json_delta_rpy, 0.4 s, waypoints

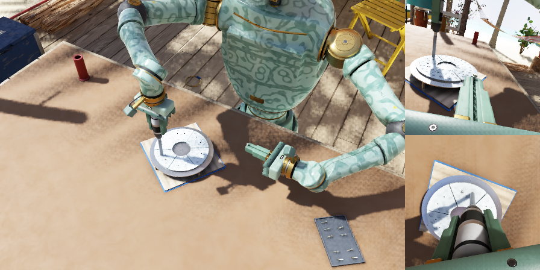R 586 -157 173, 0 0 -100, 1 -100 0, 33. L 473 109 120, -7 -99 -7, -100 7 0, 2. Base. Camera 1157 340 976, -57 -34 -75, -51 86 0

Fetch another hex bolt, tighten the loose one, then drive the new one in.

{"right": {"position": {"x": -0.2, "y": -0.5, "z": 1.3}, "rotation": {"roll": 0.1, "pitch": 0.0, "yaw": 0.0}, "grip": 0.21}, "left": {"position": {"x": 0.0, "y": -0.3, "z": 0.2}, "grip": 0.03}}
